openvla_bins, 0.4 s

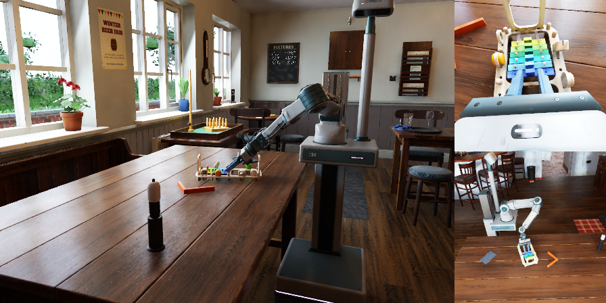R 7 81 1647, -76 63 17, 5 -20 98, 28. Base. Camera 444, 0 -98 -19

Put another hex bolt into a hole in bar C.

136 102 135 127 155 131 65 128 128 128
